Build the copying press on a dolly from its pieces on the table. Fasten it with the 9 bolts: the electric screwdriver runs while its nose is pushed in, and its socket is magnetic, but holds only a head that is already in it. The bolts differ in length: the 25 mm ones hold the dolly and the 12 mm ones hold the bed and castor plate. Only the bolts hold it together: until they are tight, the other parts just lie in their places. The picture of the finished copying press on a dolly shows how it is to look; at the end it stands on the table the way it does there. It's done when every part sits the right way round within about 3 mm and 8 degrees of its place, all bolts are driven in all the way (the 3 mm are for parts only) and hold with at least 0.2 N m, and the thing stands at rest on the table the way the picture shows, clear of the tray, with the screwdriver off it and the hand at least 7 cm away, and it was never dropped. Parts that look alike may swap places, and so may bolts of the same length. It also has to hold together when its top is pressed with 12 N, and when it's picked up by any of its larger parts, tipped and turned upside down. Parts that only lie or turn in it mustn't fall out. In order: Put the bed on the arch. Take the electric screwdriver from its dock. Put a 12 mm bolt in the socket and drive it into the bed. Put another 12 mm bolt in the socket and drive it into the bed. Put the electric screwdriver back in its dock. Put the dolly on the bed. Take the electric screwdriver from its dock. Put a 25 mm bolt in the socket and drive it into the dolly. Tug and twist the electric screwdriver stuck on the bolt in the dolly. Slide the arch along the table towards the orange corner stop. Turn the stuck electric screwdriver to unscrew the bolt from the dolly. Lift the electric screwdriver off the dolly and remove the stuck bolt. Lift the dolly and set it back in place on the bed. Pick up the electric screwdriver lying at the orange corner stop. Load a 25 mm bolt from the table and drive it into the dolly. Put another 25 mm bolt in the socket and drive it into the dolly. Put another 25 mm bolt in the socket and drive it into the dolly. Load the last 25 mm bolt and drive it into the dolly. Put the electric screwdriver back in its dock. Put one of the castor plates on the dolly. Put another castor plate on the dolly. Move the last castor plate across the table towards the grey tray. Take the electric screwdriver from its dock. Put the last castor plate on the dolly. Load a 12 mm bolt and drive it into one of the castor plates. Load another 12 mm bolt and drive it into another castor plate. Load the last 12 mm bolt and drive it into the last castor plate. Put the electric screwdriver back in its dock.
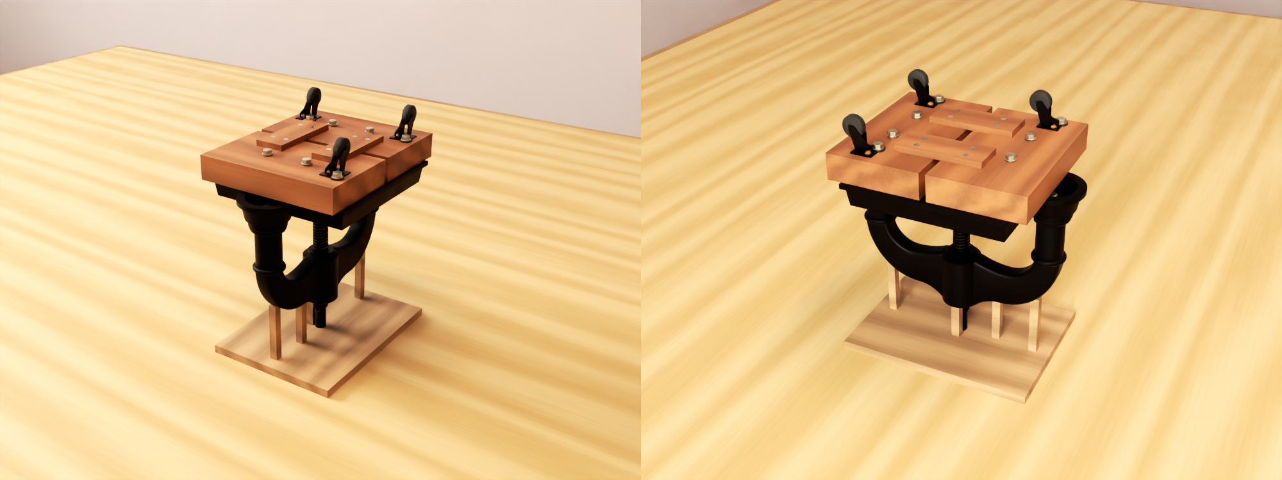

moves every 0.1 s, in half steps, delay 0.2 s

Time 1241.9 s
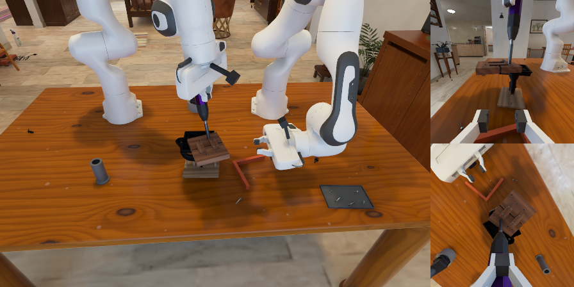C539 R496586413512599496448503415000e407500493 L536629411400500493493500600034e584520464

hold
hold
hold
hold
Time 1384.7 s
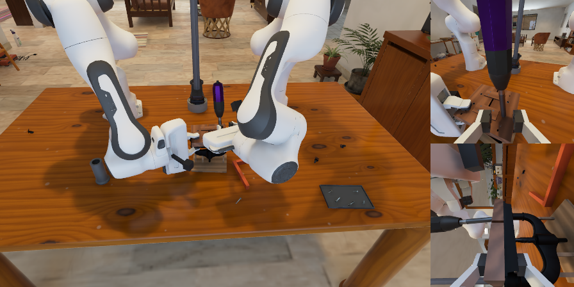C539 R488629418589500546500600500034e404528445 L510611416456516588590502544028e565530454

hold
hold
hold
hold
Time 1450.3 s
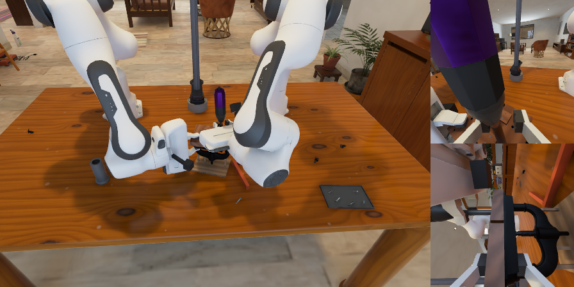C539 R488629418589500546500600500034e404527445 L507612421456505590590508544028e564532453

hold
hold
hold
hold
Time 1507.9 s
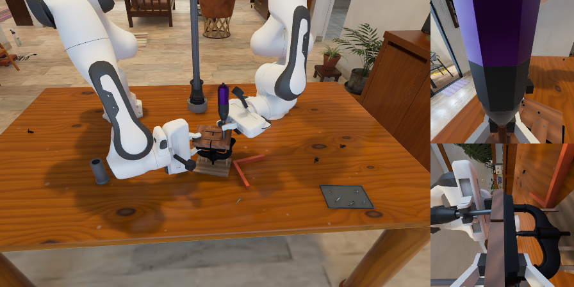C539 R490629418589500546500600500033e404528445 L506612416413512452453510588010e565501495

hold
L501500501
hold
L500500500
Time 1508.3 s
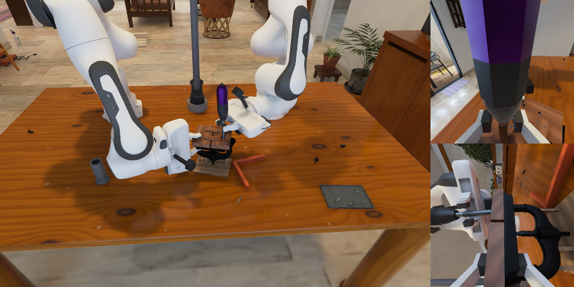C539 R490629418589500546500600500034e404528445 L506613416413512452453510588026e565501495

L500500500500506500500
L501500501501516499500
L500500503503528500500
L499498504503542500500
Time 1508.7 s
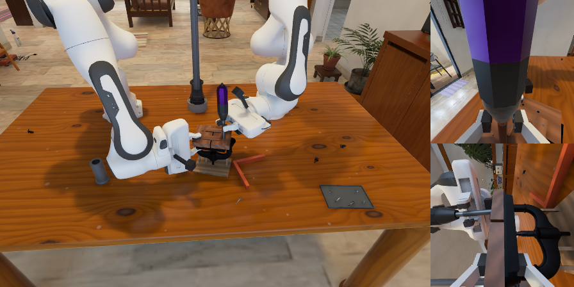C539 R490629418589500546500600500034e404528445 L506613417411512455456510589026e565502495

L499500504503552497500
L501500504503554497500
L501502504503554497500
L501502504503554497500
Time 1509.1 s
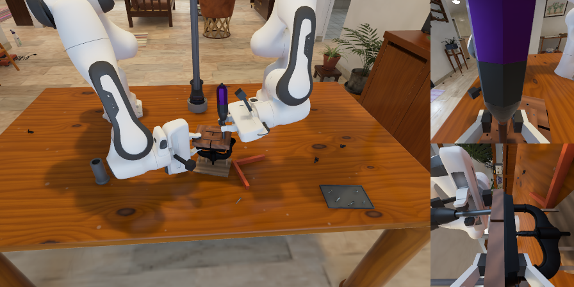C539 R490629418589500546500600500034e404528445 L506612417402514485486508599026e567504489

L501500504503554497500
L503500506503554500500
L503500506503554500500
L503502506503554497500
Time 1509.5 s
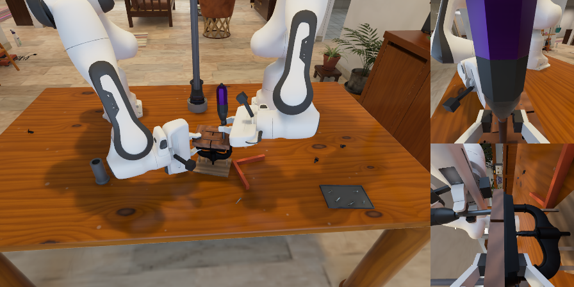C539 R490629418589500546500600500034e404528445 L506612418404516525526505596026e569508479

L501500504503554497500
L501500504501554499500
L501500504501554499500
L501500504501554499500
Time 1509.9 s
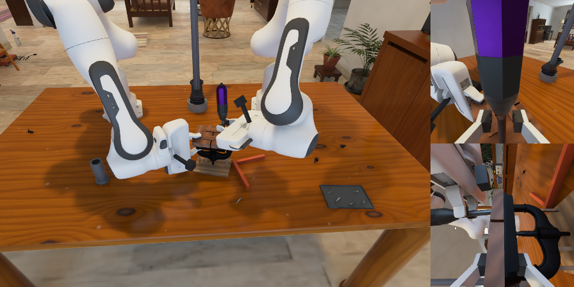C539 R490629418589500546500600500034e404528445 L507613420425517564566503575026e568518465

L503500503504548499500
L501500501503538500500
L499500501500526500500
L497500500500512500500
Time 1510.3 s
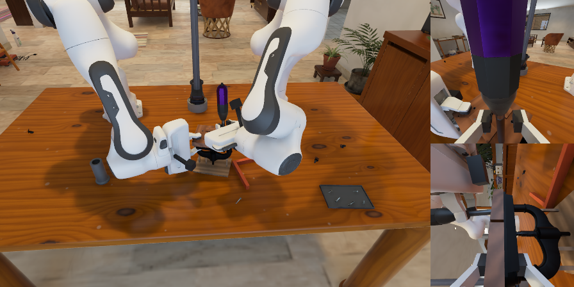C539 R490629418589500546500600500034e404528445 L508613420452516586587500549026e565527457

L497500500501504501474
hold
hold
hold
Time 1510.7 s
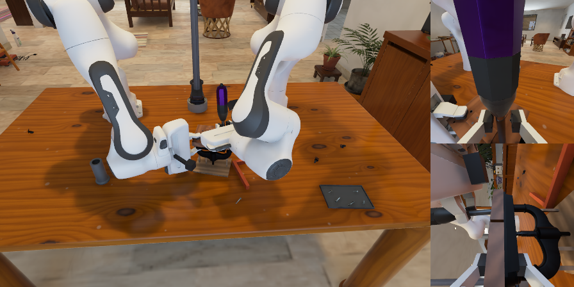C539 R490629418589500546500600500034e404528445 L508613420457516589590501543015e564529456

L499498501500496500500
L497498503500490500500
L497498503501480501500
L496500501501472501500
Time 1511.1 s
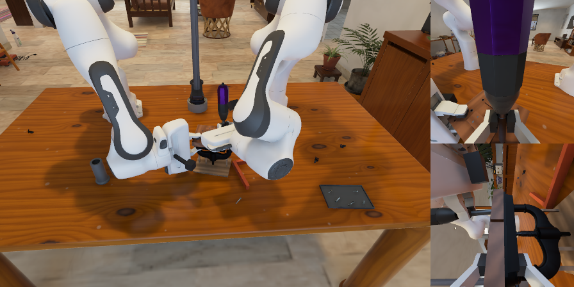C539 R490629418589500546500600500034e404528445 L508613420454517587588500547011e564527457

L496500501501468501500
L494500503501464501500
L496500501501464501500
L496500501501464501500
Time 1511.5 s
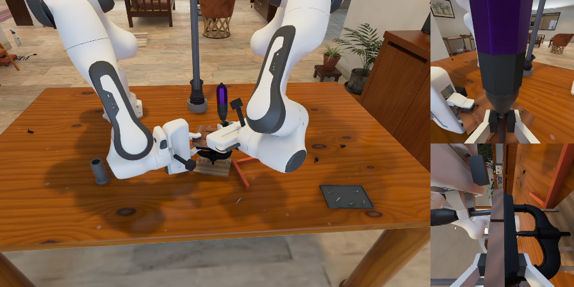C539 R490629418589500546500600500034e404528445 L507613420435517574575500566011e567522461

L494498500501464501500
L493498501500464500500
L494498500500464500500
L494498500500464503500
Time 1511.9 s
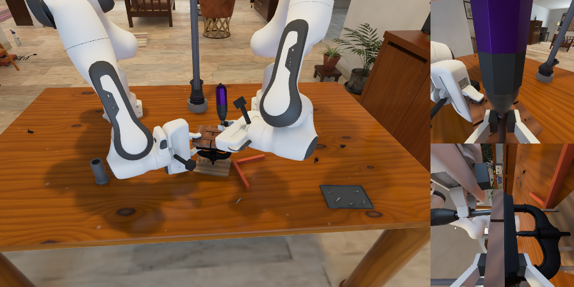C539 R490629418589500546500600500034e404528445 L507613419419516557558500582011e569517466

L494500500500466503500
L494498500501466501500
L494498500501464501500
L494498500500464500500
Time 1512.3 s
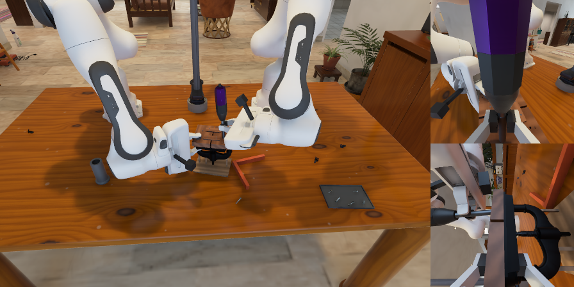C539 R490629418589500546500600500034e404528445 L507613419407517534534500594011e570511474

L494498500500464500500
L494500500500464503500
L494500500500466503500
L496500499500466500500
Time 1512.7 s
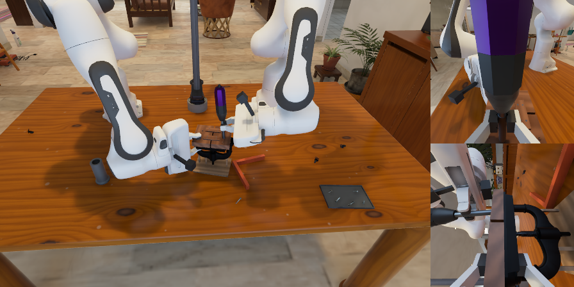C539 R490629418589500546500600500034e404528445 L507613418402517507508500600011e569507482

L496500499500464500500
L496500499500464500500
L496500499500466503500
L497500497500466503500
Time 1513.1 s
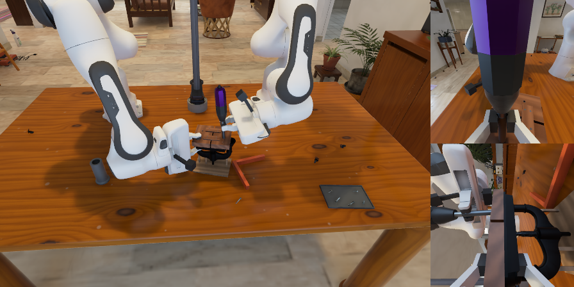C539 R490629418589500546500600500034e404528445 L507613417404517478478501597010e567503491

L497500497501468501500
L497500497500474500500
L496500499500484500500
hold
